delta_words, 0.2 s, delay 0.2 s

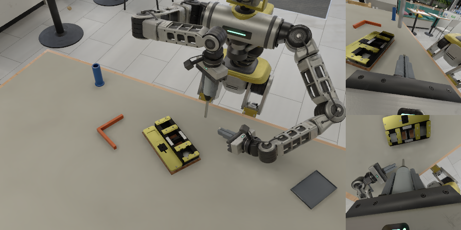R 128 748 813, 0 100 0, -55 0 83, 38. L 192 943 780, -65 31 70, 73 1 68, 2. Base. Camera 1799, 0 74 68, 100 0 0

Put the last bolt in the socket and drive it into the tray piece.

R up 1 close 10 L left 54 up 10 away 24 tipaway 8 ccw 1 tipleft 7 close 1 B500500500
